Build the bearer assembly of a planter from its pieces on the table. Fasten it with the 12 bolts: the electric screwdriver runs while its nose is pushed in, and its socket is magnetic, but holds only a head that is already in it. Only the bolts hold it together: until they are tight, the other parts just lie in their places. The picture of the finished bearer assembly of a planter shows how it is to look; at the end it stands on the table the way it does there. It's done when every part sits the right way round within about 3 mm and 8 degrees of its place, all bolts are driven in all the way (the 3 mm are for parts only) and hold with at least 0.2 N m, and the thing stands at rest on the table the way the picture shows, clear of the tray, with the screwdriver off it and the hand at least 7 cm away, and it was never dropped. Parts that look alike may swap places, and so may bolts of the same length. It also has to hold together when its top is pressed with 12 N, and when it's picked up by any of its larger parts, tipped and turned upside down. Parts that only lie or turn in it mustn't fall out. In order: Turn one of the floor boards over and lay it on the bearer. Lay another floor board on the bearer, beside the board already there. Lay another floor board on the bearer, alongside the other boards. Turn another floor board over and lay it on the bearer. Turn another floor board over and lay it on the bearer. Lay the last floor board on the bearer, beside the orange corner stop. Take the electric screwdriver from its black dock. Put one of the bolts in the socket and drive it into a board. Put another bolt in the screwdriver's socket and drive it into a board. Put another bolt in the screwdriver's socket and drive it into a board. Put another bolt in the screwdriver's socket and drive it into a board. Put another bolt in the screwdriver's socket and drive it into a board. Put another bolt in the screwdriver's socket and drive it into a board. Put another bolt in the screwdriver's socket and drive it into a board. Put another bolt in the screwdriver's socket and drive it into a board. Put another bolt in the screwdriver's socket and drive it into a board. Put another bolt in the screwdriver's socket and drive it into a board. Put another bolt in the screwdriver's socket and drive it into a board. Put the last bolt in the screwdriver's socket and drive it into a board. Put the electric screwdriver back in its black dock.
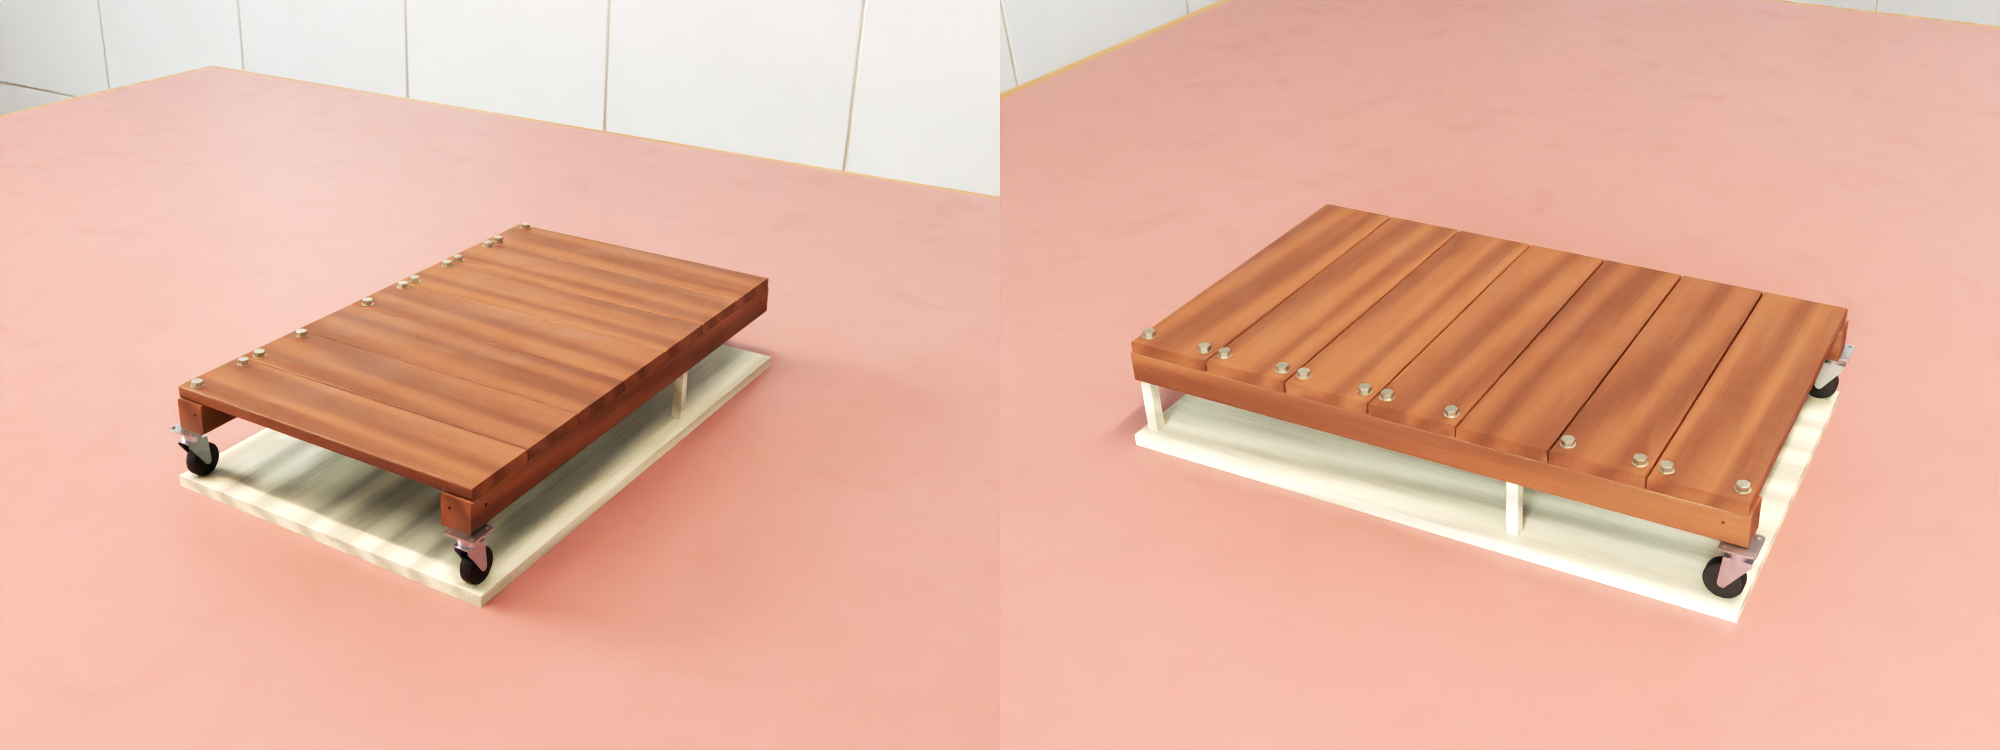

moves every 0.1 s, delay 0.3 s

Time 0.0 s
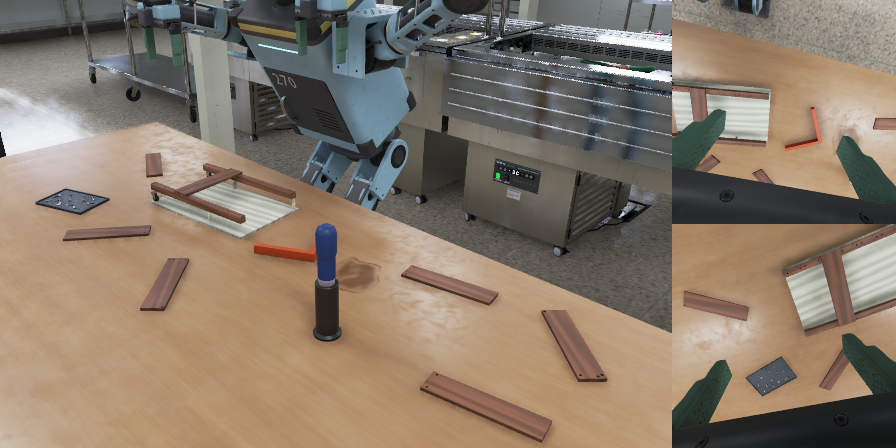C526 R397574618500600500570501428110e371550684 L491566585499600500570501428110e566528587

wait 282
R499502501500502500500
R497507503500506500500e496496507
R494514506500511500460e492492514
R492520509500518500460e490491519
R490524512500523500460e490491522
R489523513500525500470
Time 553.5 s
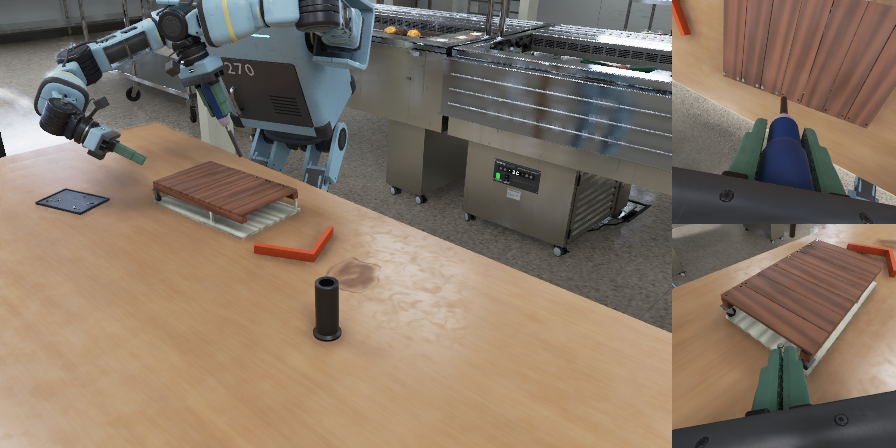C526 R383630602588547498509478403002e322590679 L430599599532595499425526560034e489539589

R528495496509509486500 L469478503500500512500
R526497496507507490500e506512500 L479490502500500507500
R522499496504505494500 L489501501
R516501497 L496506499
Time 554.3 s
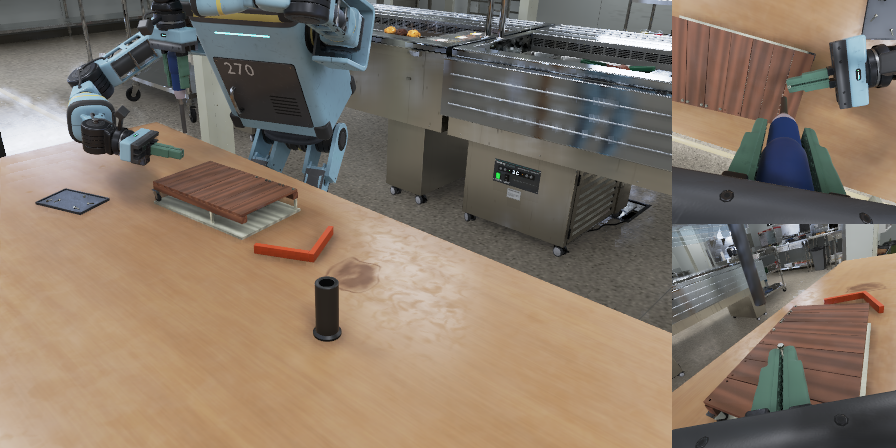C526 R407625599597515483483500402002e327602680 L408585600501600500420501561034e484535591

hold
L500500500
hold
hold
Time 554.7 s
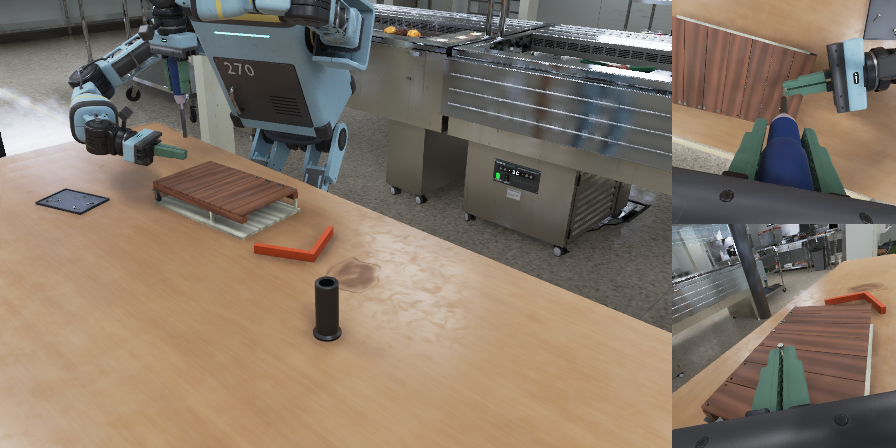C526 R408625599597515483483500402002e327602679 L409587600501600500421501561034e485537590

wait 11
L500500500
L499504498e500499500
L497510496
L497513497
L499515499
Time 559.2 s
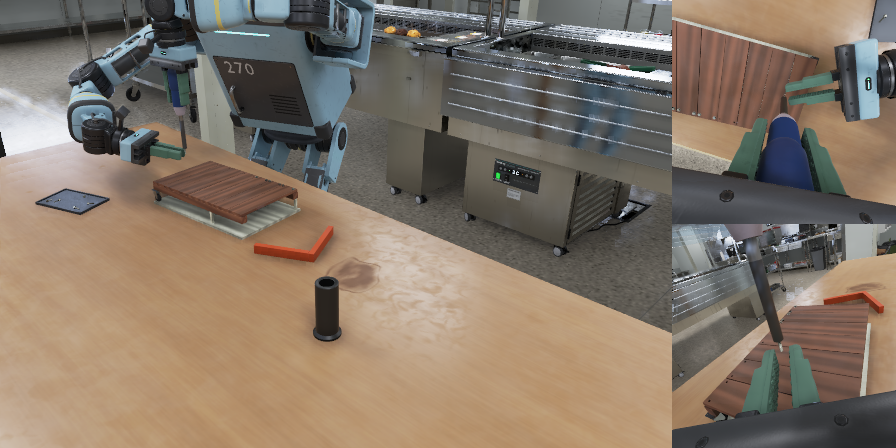C526 R405625599597515483482501402013e327601680 L408593599501600500421501561034e484539589

R484510500531503512500 L547504501500500500500e546500498
R483511500531506513500e495469487 L546508502
R483511499530508514500 L544511503
R482508497529510514500 L541511502500500500500
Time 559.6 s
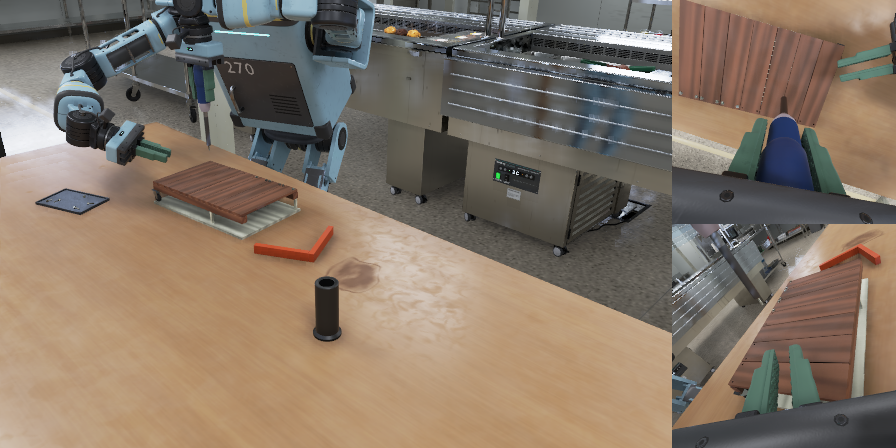C526 R396627600595531489479532408013e323593679 L425592599500600500421500561034e498539587

R482512498528512515500 L536512501
R481510497527514516500 L523510501
R481509496525516516500 L510508501
R480509496524518517500 L503505500
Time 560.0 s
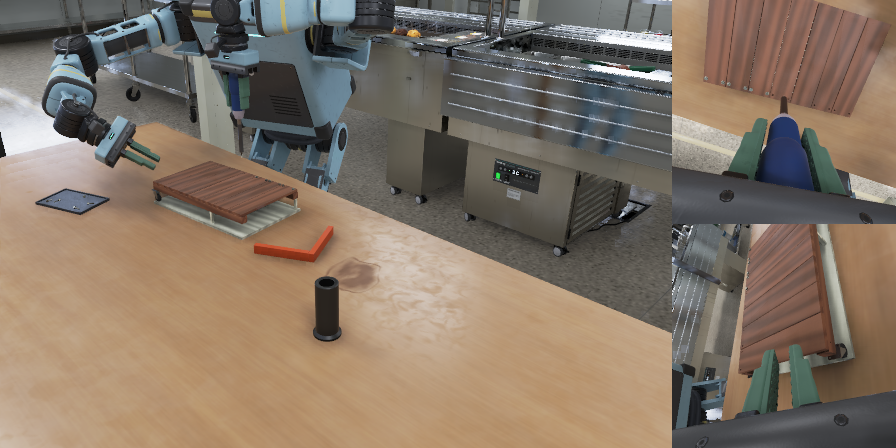C526 R389631600585552496459563434013e322581673 L444597600500600500421500561034e518541588

R480509496522519517500
R481507496520521517500e508472488
R480506496519523518500
R478506496517524518500
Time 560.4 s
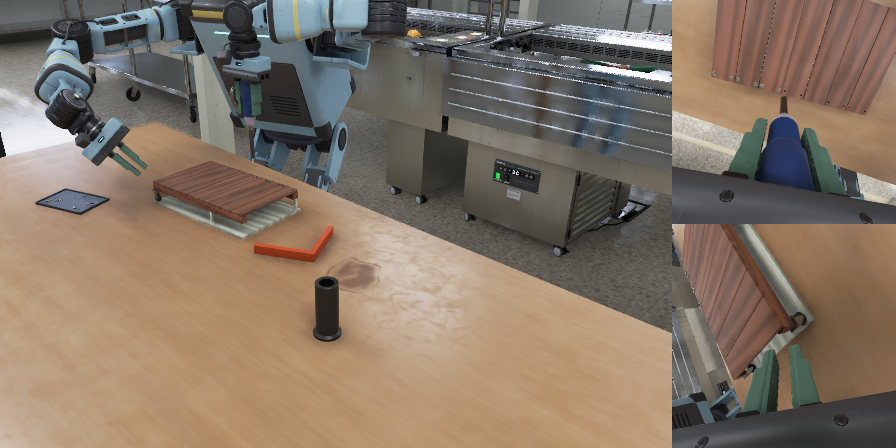C526 R380635598569572501431567474013e324570668 L448600600500600500421500561034e524544588

R477506495515525518500
R476506495513526517500e510483492
R477504494511526517500e507491495
R477504494509527518500e506494496
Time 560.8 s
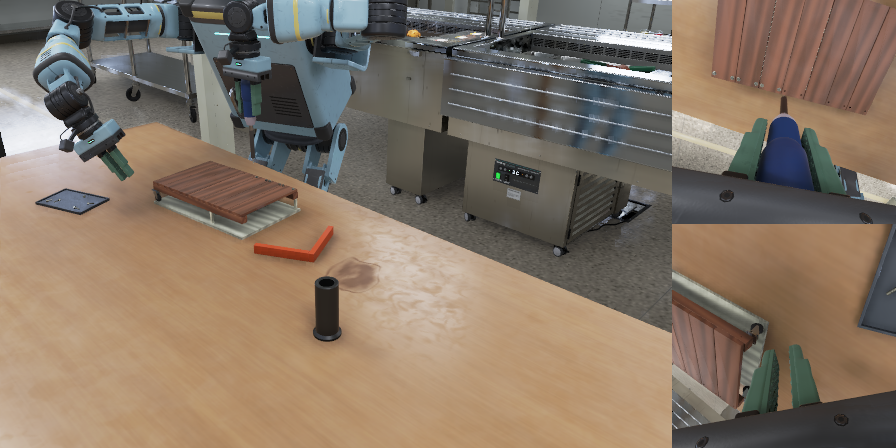C526 R371638596549587502414547518013e328559664 L448600600500600500421500561034e524544588

R477504494507529518500e505496496
R477504494504530517500e504498497
R478504494503529516500e504500496
R483505494501523514500e505502495 L499501500
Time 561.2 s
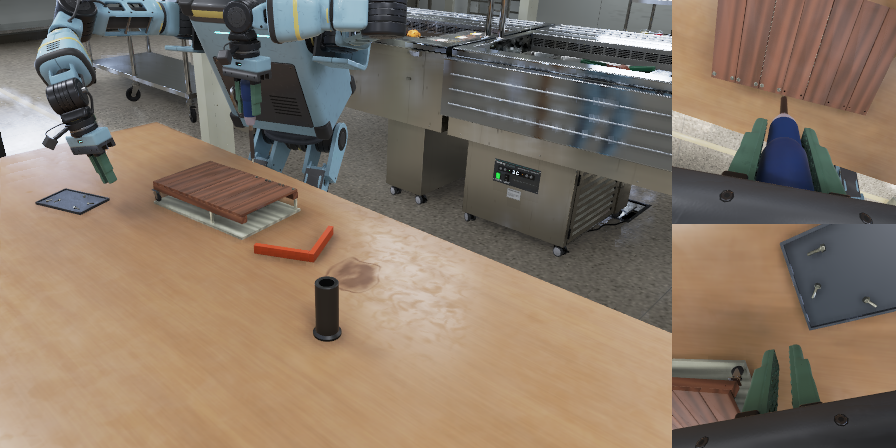C526 R361640594525597501421520558013e332554661 L448600600500600500421500561034e524544588

R488513498501517510500e503510496 L500506501
R494508495499509505500 L499502501
R499515501e500513498 L500506502
R500510501 L500504500
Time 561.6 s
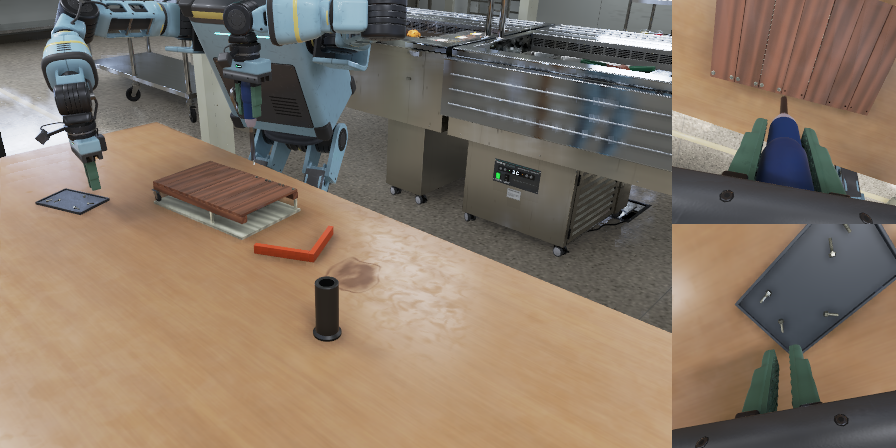C526 R353643591503600500447502584013e333555659 L448601600500600500421500561034e524545588

L500501499
hold
hold
L500500500
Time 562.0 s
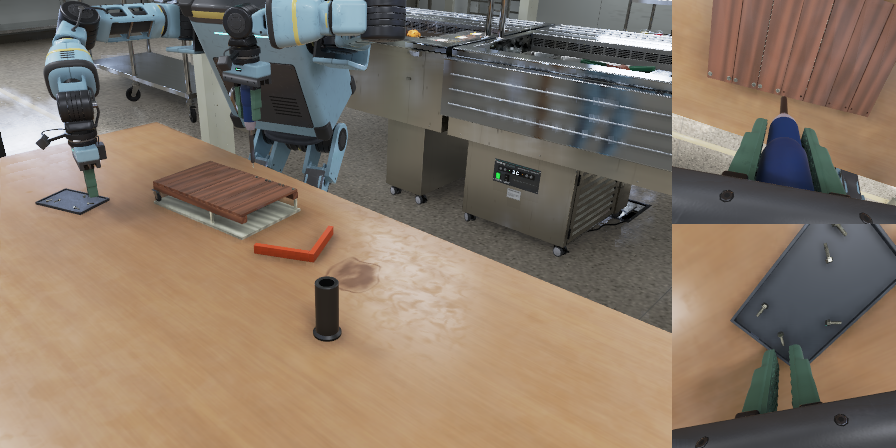C526 R351647591500600500451501587013e334559658 L448603600500600500421500561034e524545588

hold
hold
hold
hold
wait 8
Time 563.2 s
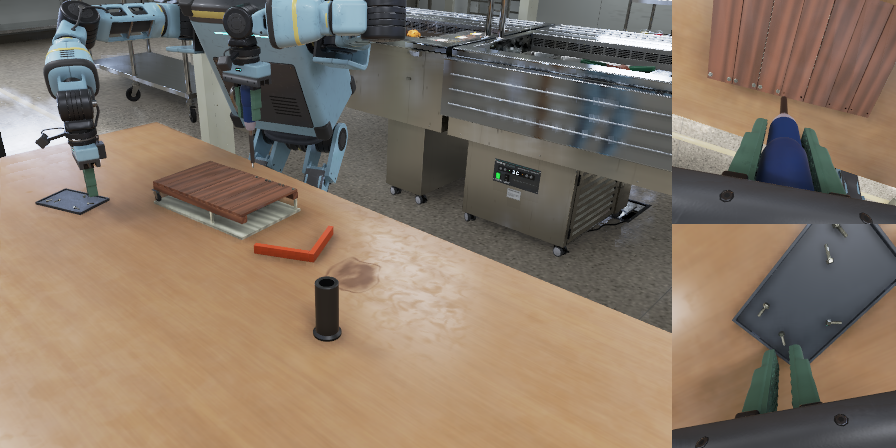C526 R351647591501600499451501587013e334559658 L448603600500600500421500561034e524545588

hold
hold
hold
hold
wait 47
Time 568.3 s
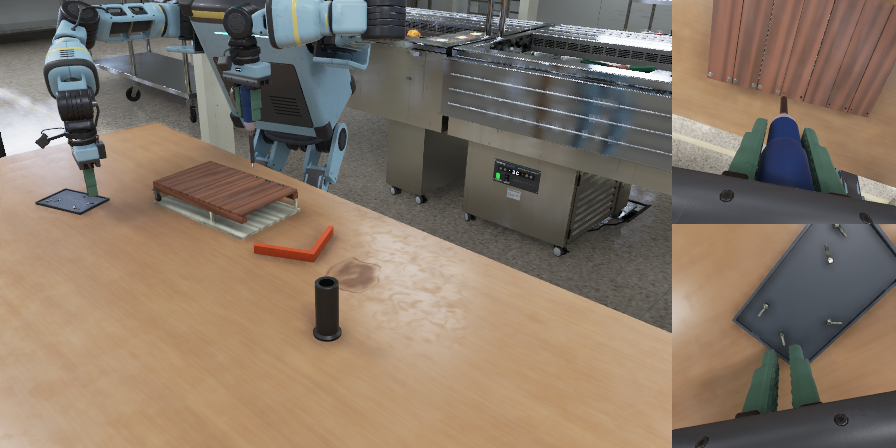C526 R351647591501600499451501587013e334559658 L448603600500600500421500561034e524545588

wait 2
R500500500500501500494
R499502499 L500502500
R499505499 L500505500
R499507499 L500508500
R499507499500500501500 L499509500
R500506500 L500507499
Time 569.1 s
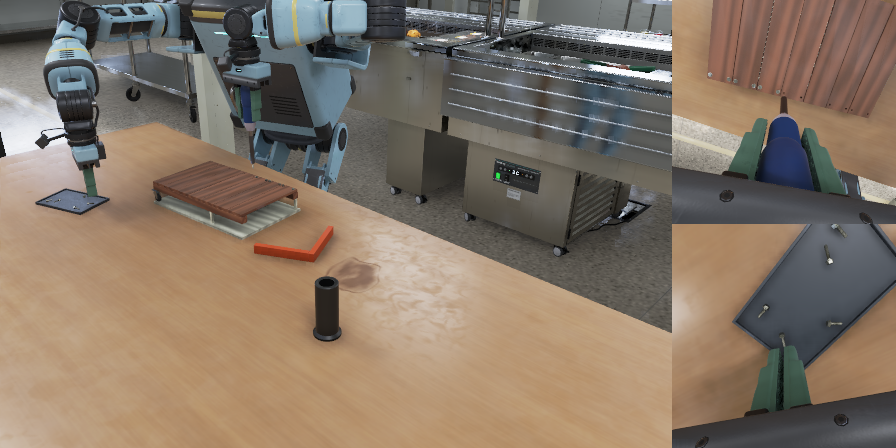C526 R351647591501600499452501588003e334559658 L448604600500600500421500561034e524545588

R500505500 L500504499
hold
hold
hold
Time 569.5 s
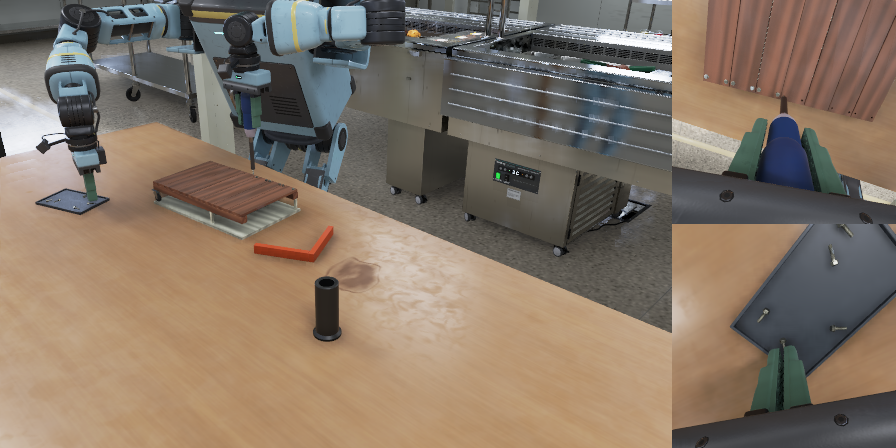C526 R351650590500600499452500588003e334561657 L448608600500600500421500561034e524547587

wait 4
L500500501
L500502501
L500504500
L500504500
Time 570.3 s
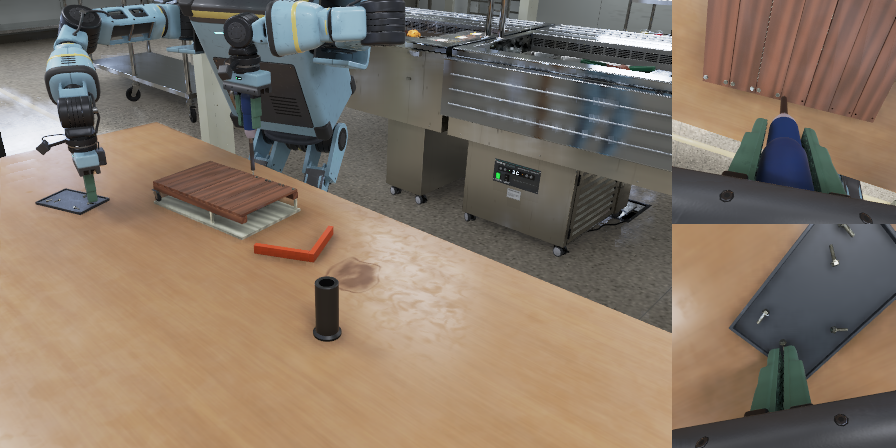C526 R351651590500600499452500588003e334561657 L448608600500600500421500561034e524548587

L500504500
L500504500
L500503500
L500502500
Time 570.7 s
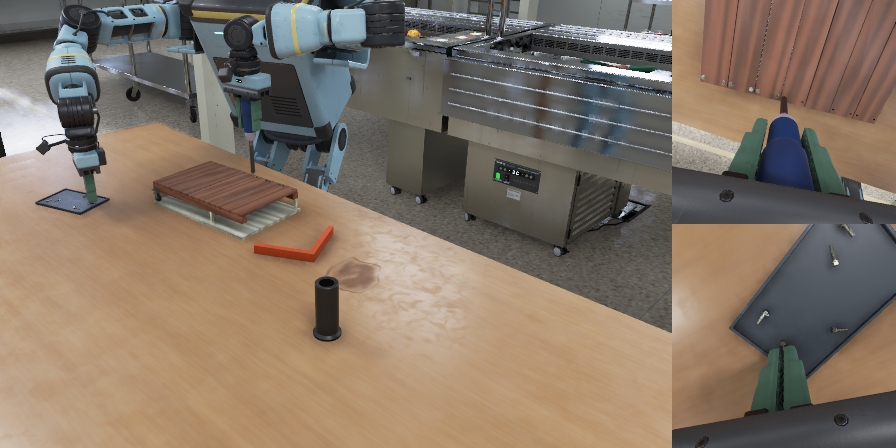C526 R351651590500600499452500588003e334561657 L448610600500600500421500561034e523548587

L500503499
L500504499
L500504500
L500499500
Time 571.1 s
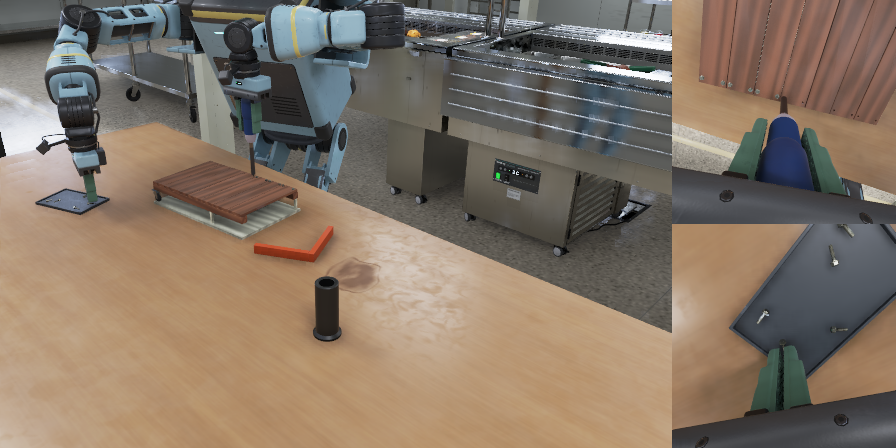C526 R351650590500600499452500588003e334561657 L448611600500600500421500561034e523549587

hold
hold
hold
hold
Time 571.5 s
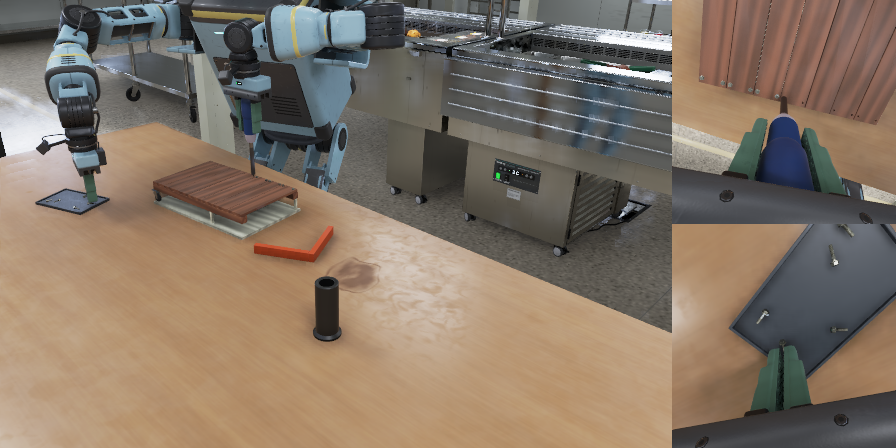C526 R351651590500600499452500588003e334561657 L448611600501600500421500561034e523549587

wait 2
L500503499
L500504499
L500505499
L500505500
hold
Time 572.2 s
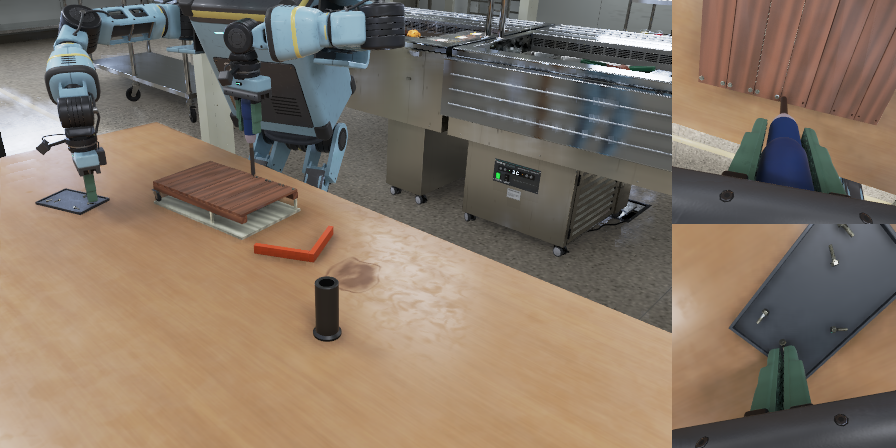C526 R351650590500600499452500588003e334561657 L448611600500600500421500561034e523549587

L500504500
hold
hold
Le501515498
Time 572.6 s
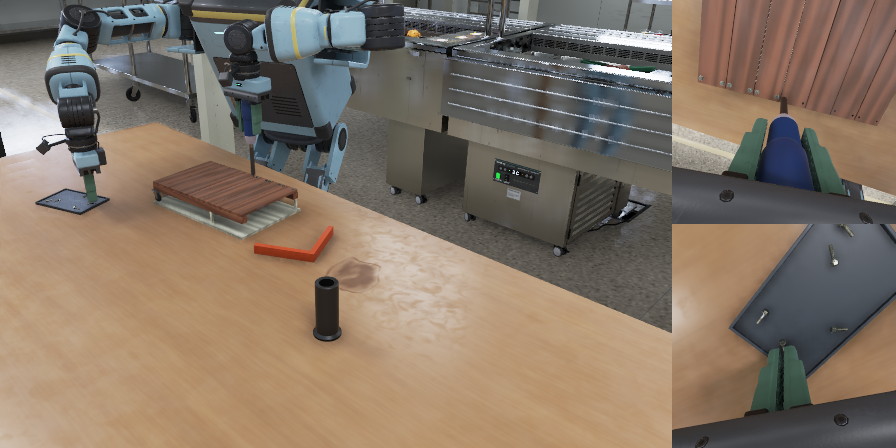C526 R351650590500600499452500588003e334561657 L448612600500600500421500561034e523550587

L500504499
R500502501 L500505499
R499501499
R498506500
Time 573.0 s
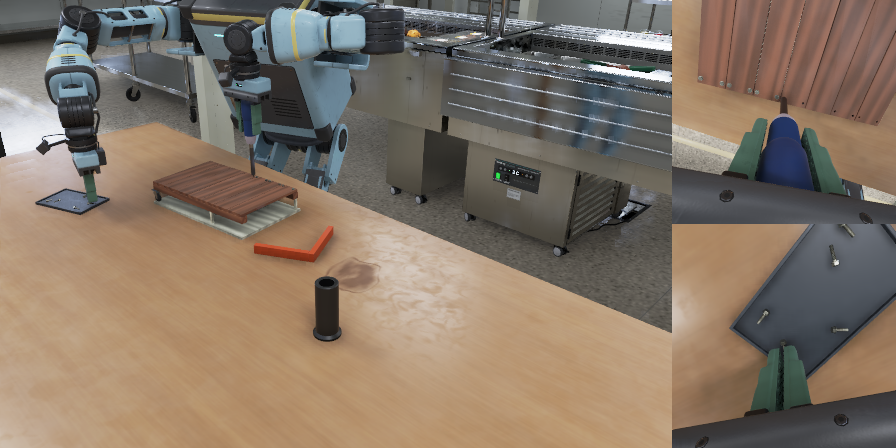C526 R351651591500600500452500588003e334562657 L448612600501600500421500561034e523552586

R496503498
R496501498 L500505500
R497500498
R496500497 L500506499
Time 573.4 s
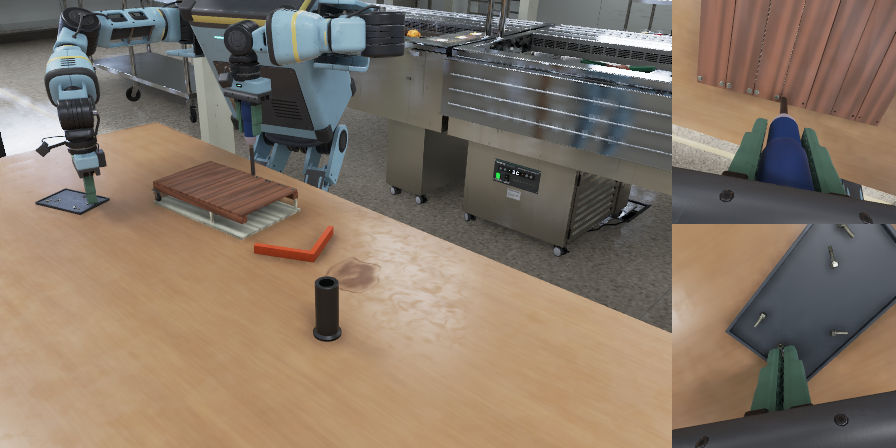C526 R350652590500600499452500588003e334563657 L448612600501600500420500561034e523553586

R495501496
R495501497
R496500497
R497500498
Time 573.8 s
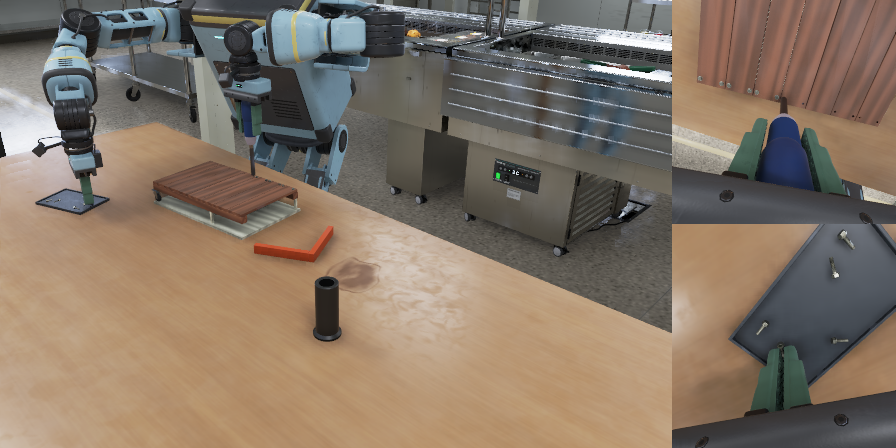C526 R348652589500600499452500588003e334563657 L448612600501600500421500561034e523553586

R499501499500500500506
R500500500
R501500500
R501501500
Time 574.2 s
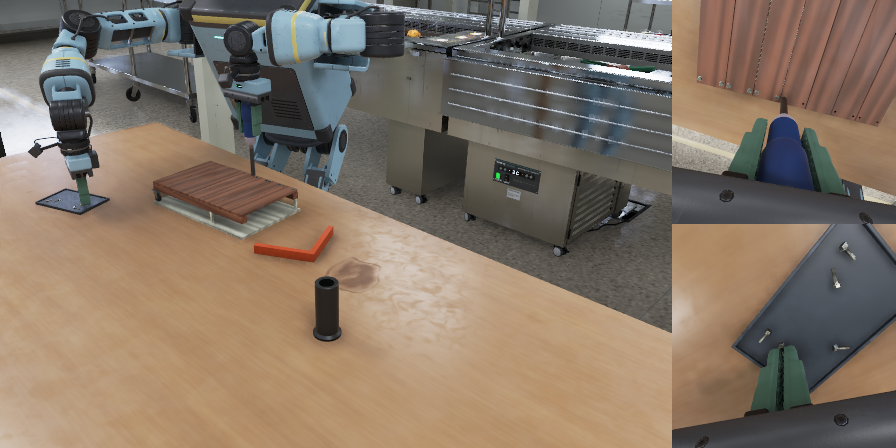C526 R347652589500600499452500588003e334564657 L448613600501600500421500561034e523554586

R501503500 L500506500
R501503500
R500503500
R500502499
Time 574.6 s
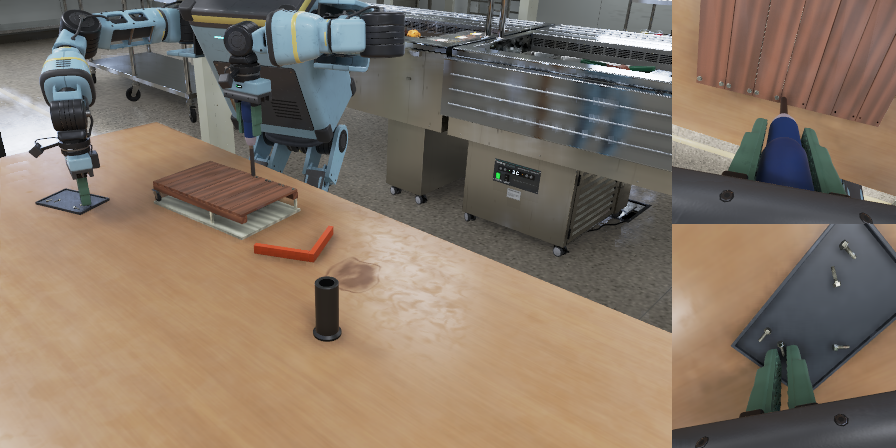C526 R347652589500600499452501588008e334564657 L448613600501600500421500561034e523554586

R500502499
R500502499 L500505499
R500503499
L500506499
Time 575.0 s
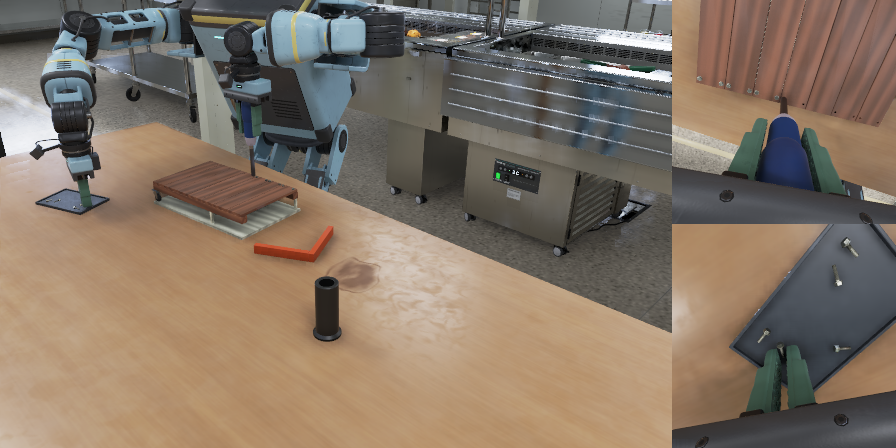C526 R347653589500600499452500588008e334565657 L448613600501600500420500561034e523554586

R500501499
hold
hold
hold
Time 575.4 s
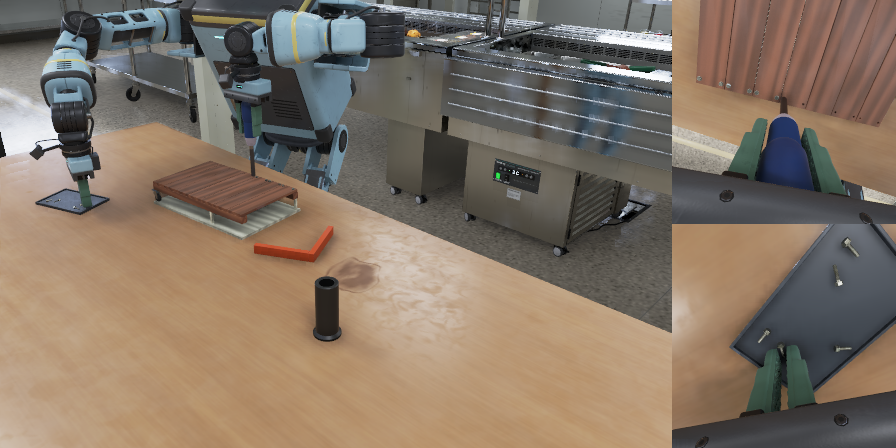C526 R347653589500600499452500588008e334565657 L448613600500600500420500561034e523554586

hold
hold
R500501500500500500497
hold
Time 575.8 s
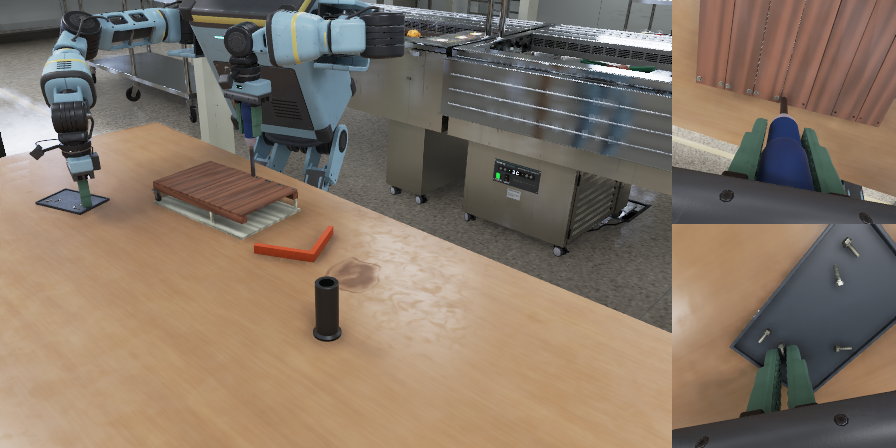C526 R347653589500600499452500588008e334565657 L448613600500600500420500561034e523554586

hold
R500501500500500500497 L500506499
hold
hold
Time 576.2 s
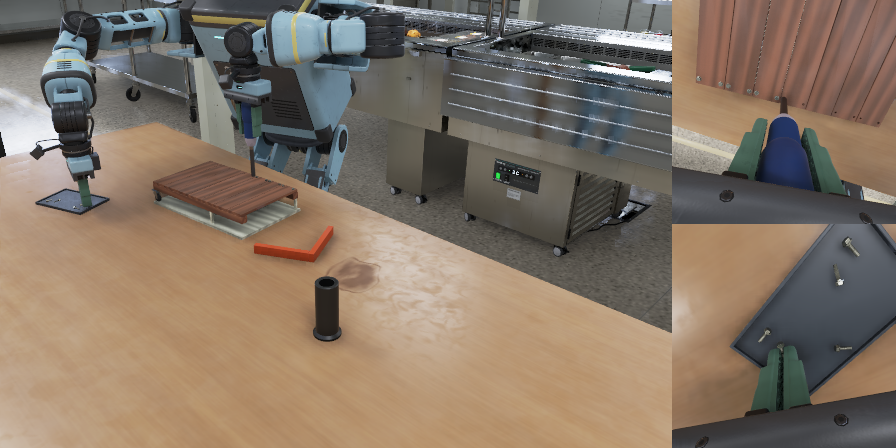C526 R348653589500600499452501588002e334565657 L448613600500600500420500561034e523554586

R500501499500500500504
hold
R500500499
R499497499
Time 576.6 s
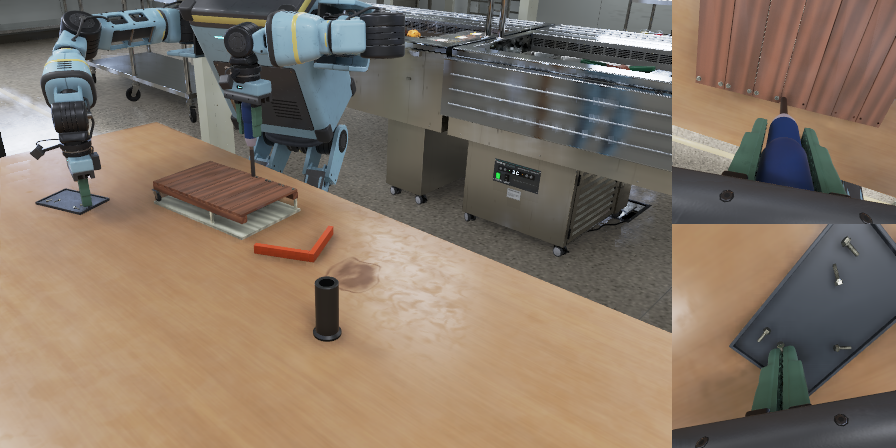C526 R348653589500600499452501588002e334565657 L448613600500600500420500560034e524554586

R499493499
R500486499
R501481498
R500479498
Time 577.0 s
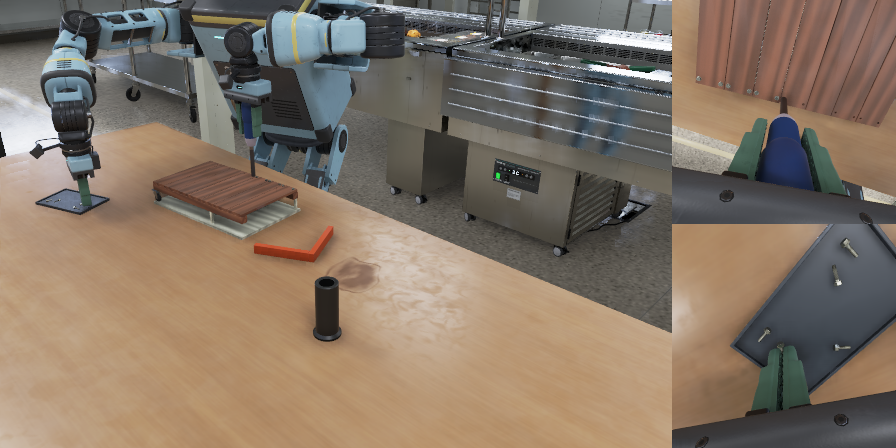C526 R347652589500600499452501588002e334564657 L448613600500600500420500561034e523554586

R500482499
R500489499
hold
hold
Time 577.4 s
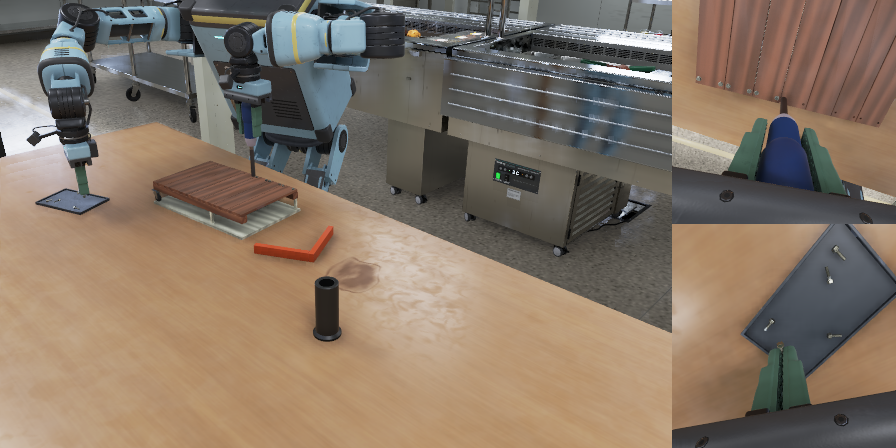C526 R348644588500600499452501587002e333560658 L448613600500600500420500561034e523554586

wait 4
R499497500 L499503499499500499500
R498491499499499500500 L497498499500500498500
R499490493492494502500 L493495499500500494500
R502493484482486505500 L488496500500500490500
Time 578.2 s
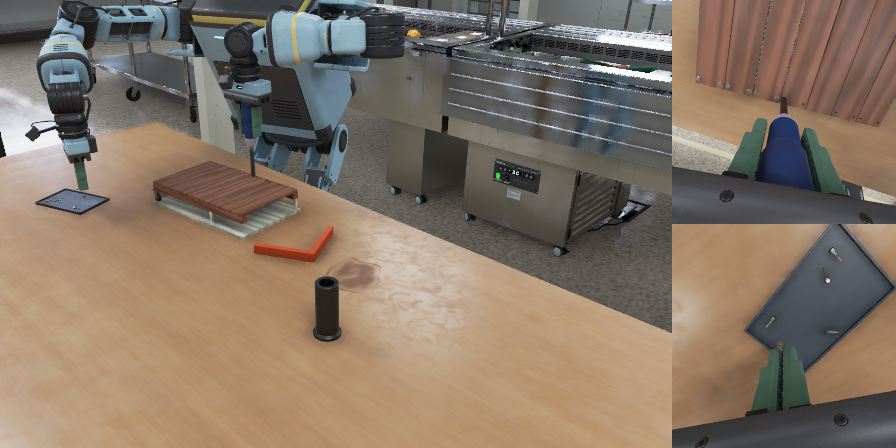C526 R348642588500600499452501588002e333559658 L448613600500600500420500561034e523554586

R505495480475481506500 L485497500500501486500
R508495481474479506500 L484499499500501484500
R512494483475477505500 L484502499500500484500
R517492483476476504500 L484504499500500484500e452494504
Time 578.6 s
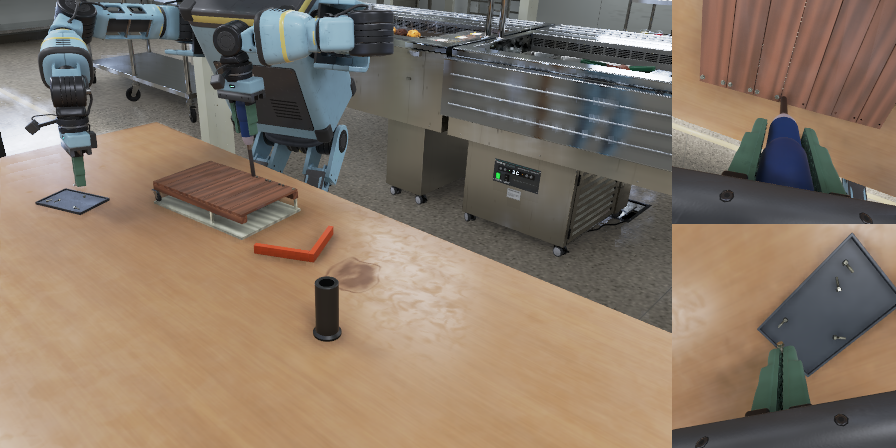C526 R348639585497599486443510581002e330556661 L445612600510599501421508560034e515552585

R520491486477475504500e486513515 L486504499500500486500e458491507
R522492489477475504500 L489503499500500489500e467492507
R524493494478475503500 L493500500499500493500
R527489497479474502500 L496497500499501498500e490490505
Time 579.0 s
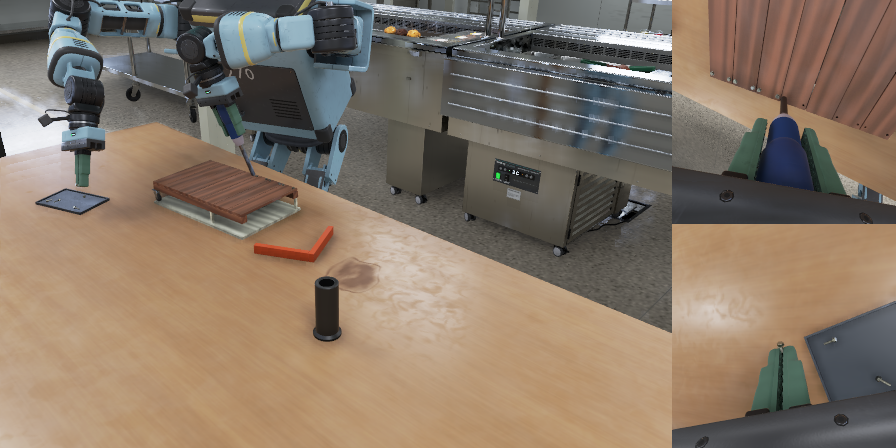C526 R353636577500586449418529549002e325554668 L438613599535594502425527561034e494550585

R530495503480473502500 L499495500500501502500e500486504
R531490505480472502500 L500485500500500505500
R533488508481472501500 L497475500500499506500e510481503
R534495512483472500500 L492471499500500506500
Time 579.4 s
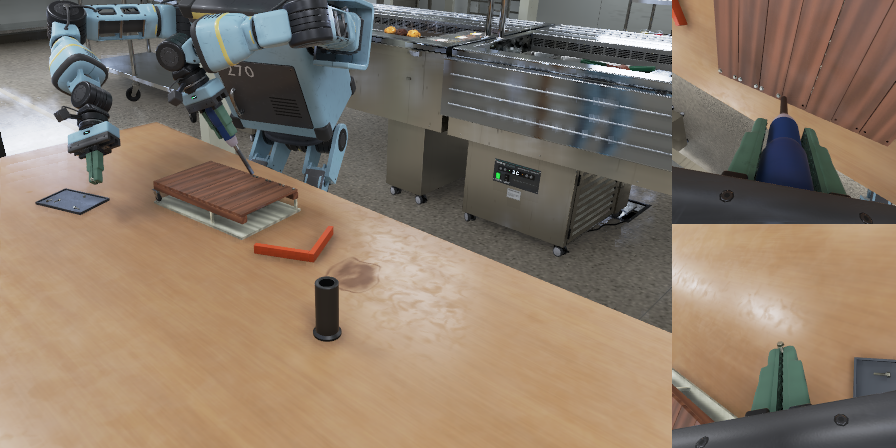C526 R363632574521566428406534504002e319562674 L435614599546589501429536561034e484547588

R534494514483472499500 L482465498499500509500
R533495518484471498500 L475468500499500513500
R532494522485471497500 L469469500499500516500
R531493526486471497500 L466471500499500518500
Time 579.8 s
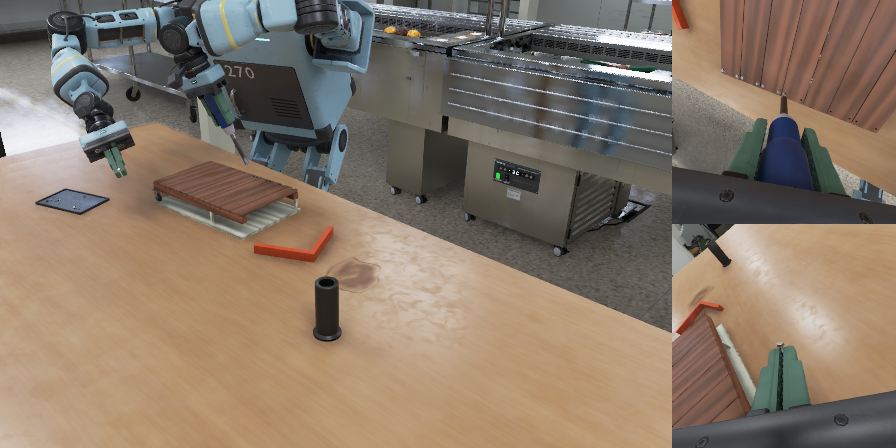C526 R378628577551545427414525456002e317568678 L433604599538593501426530561034e488539589

R529494530487471496500 L466473501499500517500
R527494532488471495500 L468476501500500514500
R525496528490474495500 L475485501500500510500
R524498522493479496500e513501482 L484495501
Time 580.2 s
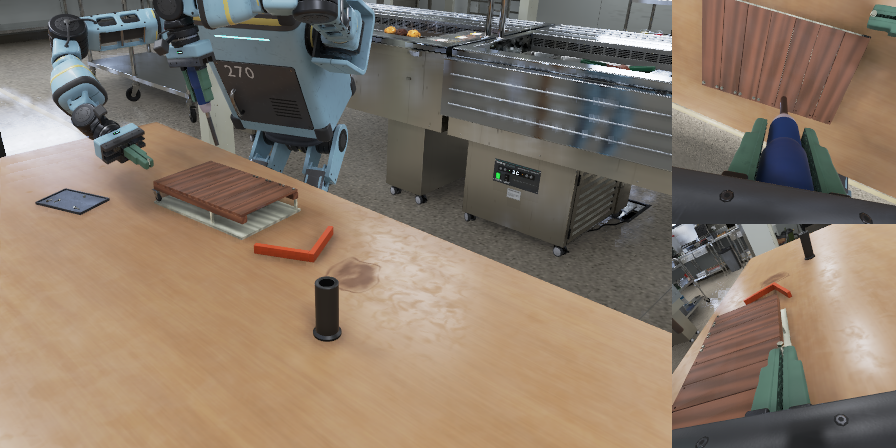C526 R392626587580528448443513419002e319569674 L420591599516599500422513561034e488534591

R521501513496488498500 L493503500e496500502
R517502503498495499500e510498488 L498506500
R511501499 L500505500
L500505500
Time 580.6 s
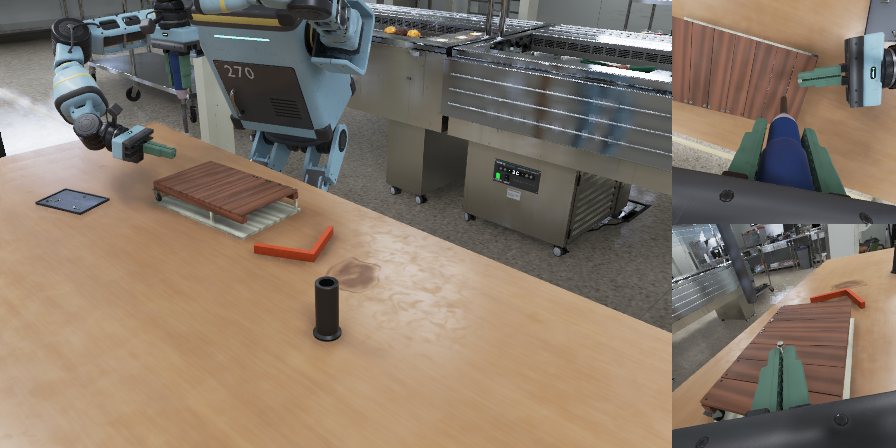C526 R403624598596516478478502402002e324571668 L409584599501600499420501561034e486533592

L500504500
L500502501
L500501501
hold
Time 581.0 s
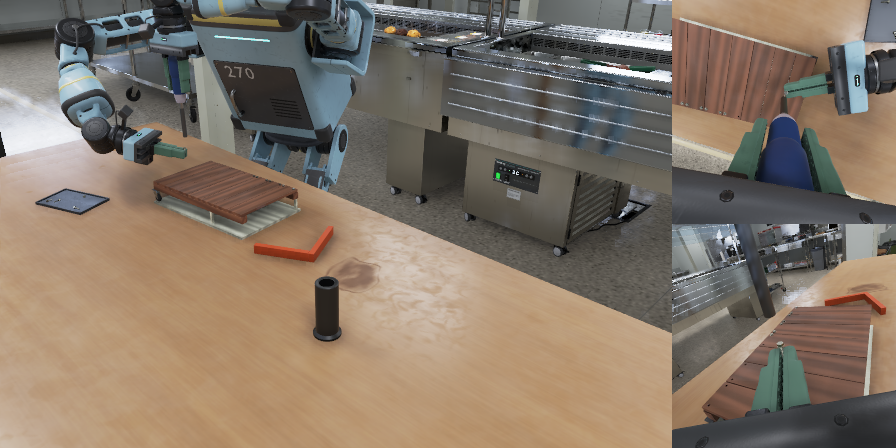C526 R408625599597515483482500402002e327570664 L409587599501600499420501560034e485534592

L500500500
hold
hold
hold
hold
